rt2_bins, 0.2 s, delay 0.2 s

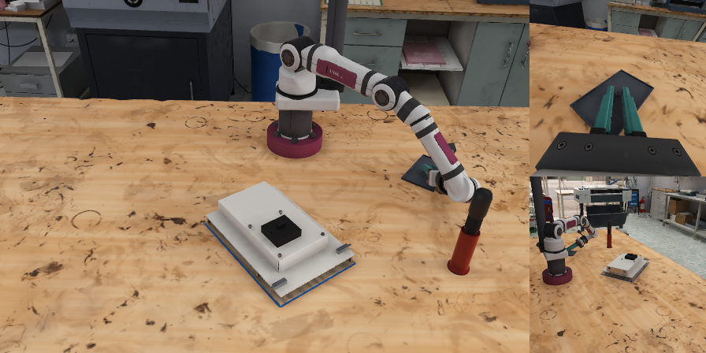R 150 377 24, -91 -2 -40, -2 100 0, 14. Camera 1276 -46 815, -80 -3 -60, -4 100 0

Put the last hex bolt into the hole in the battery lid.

0 128 128 126 128 128 128 209
